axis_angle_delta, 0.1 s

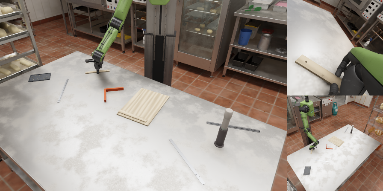R 299 -438 -2, -1 -5 -100, -93 -36 3, 8, tips 18 30 107, 18 62 108, 7 45 63, -10 43 55. Base. Camera 1676 164 845, -79 -14 -59, -17 99 0

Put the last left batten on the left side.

position: 0.0 -0.1 1.2; rotation: -0.80 0.59 0.00 0.7; gripper: 0.0; thumb: 0.1 0.3 -0.2; index: 0.1 -0.6 -0.3; middle: 0.0 0.0 0.0; ring: 0.0 -0.1 0.0
base: 0.0 0.0 0.0
